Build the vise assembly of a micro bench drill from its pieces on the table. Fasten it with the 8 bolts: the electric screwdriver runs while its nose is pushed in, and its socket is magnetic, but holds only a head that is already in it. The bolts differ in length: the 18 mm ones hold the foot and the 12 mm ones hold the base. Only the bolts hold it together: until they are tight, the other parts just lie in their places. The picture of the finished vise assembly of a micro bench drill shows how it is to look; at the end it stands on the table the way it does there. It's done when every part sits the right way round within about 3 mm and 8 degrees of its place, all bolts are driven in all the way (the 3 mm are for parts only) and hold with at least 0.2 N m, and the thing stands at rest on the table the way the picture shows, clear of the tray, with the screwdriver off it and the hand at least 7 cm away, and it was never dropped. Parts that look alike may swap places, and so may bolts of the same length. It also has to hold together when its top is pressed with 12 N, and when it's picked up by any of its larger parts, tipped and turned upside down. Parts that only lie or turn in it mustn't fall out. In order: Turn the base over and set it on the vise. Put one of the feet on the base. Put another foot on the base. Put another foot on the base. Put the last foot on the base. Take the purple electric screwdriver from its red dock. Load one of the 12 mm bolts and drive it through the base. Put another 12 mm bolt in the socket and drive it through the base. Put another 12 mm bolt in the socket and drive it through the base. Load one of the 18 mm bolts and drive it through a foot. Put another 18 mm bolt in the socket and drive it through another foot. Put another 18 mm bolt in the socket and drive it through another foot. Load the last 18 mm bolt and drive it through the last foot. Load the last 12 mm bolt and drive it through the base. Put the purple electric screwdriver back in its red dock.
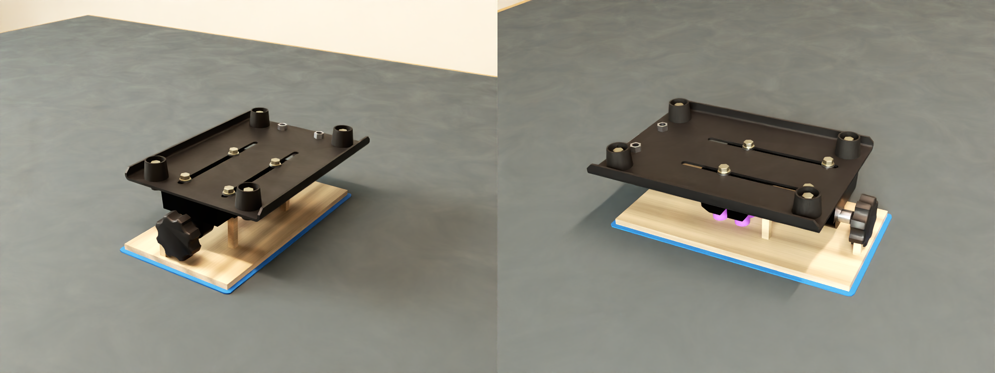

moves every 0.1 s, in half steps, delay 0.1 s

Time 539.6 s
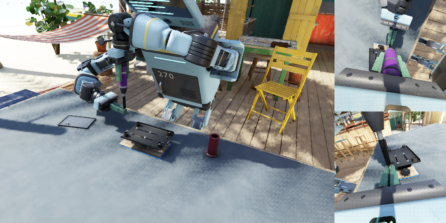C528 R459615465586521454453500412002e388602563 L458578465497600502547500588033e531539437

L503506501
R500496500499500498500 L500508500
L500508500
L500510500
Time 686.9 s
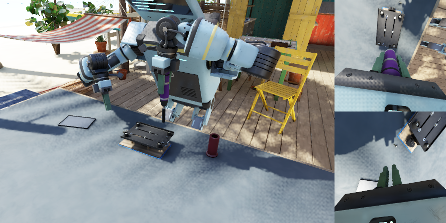C528 R440618471521592468552462424010e394605547 L502577435496600503547500588033e577543423

R513508494491428527500
R513508494493428526500 L500498500
R513508494493428523500
R513508494493426523500
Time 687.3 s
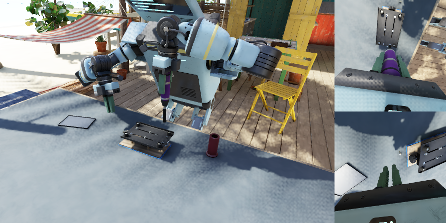C528 R443620470518595473590473466010e394603542 L502577435496600503547500588033e578543423

R514508496495426522500
R514508496495426522504
R515508493494426520500
R515508493496426519497
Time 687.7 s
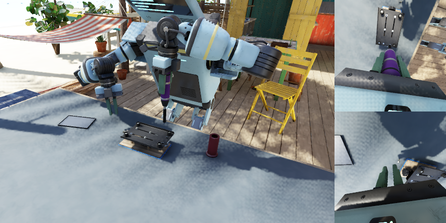C528 R446622469515597479597489521014e394600537 L502577435496600503547500588033e578543423

R513508494497426518500
R512506493496426517500e497476473
R513506494498424515500e493464474 Le501494502
R513506494500424514500
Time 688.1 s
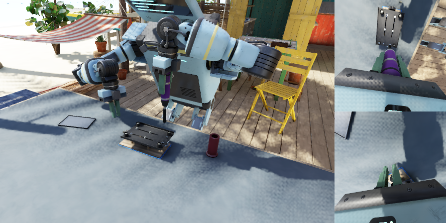C528 R449623467512598485571502571011e394597531 L502577435496600503547499588033e578543423

R513508494499424513500
R514510496499424513500
R514508496500424512500
R514506496502424511500
